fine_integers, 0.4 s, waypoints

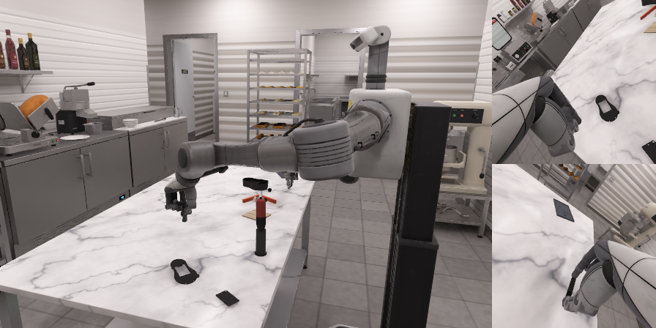R 439 -654 817, -1 -3 -100, -14 -99 3, 24, tips 14 22 134, 16 77 135, 7 48 72, -11 45 64. L 563 420 1029, 0 0 -100, -82 57 0, 0, tips 22 -47 87, 19 -51 134, 7 -47 80, -11 -43 71. Base. Camera 117 1246 1424, 29 -93 -24, -95 -30 0
43924,-65442,81673,31071,-2212,-77,2412,1387,2201,13413,1592,7691,13516,721,4774,7199,-1053,4468,6400,56299,42050,102938,-14585,27787,-13,0,2243,-4738,8697,1890,-5087,13426,686,-4688,8009,-1063,-4339,7091,0,0,0

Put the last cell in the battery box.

42627,-61669,86258,30634,6295,-68,930,1361,2844,13323,1699,7120,13482,720,4776,7190,-1051,4471,6392,56299,42053,102921,-14584,27782,3,0,2270,-4834,8736,1834,-5195,13492,685,-4696,7951,-1063,-4303,7075,-2,15,1
